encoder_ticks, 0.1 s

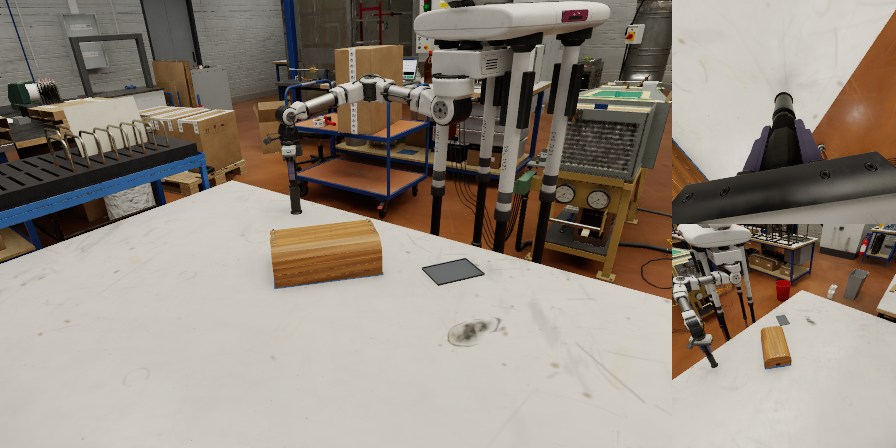R joints 85 98 -100 87 -82 80 33, 660 -385 155, 0 -1 -100, -53 -85 1, 31. Torso joints 673. Base. Camera 1323 1011 661, -47 -77 -42, -84 54 -5
3018,3158,910,3040,1115,2963,2422,31,673,0,0,2048

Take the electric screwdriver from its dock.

3020,3161,913,3043,1118,2965,2423,0,673,0,0,2048
